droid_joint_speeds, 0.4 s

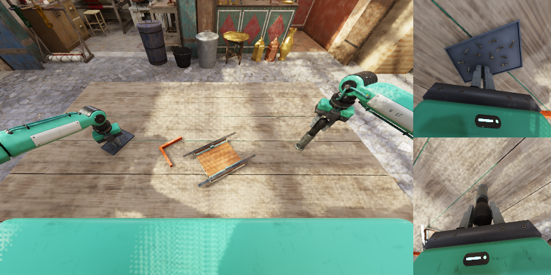R joints 68 71 -69 95 -97 91 53, 563 -499 164, 0 0 -100, -50 -86 0, 38. L joints 69 66 -91 90 81 -70 -122, 568 472 15, 1 0 -100, 53 -85 0, 6. Torso joints 617. Base. Head 0 52. Camera 130 0 640, 61 0 -79, 0 -100 0

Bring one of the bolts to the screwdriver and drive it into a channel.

[0.00, 0.00, 0.00, 0.00, 0.00, 0.00, 0.00, 0.75, 0.01, -0.05, 0.02, -0.12, 0.03, -0.02, -0.09, 1.00, 0.000, 0.000, 0.000, 0.000, 0.00, 0.00]
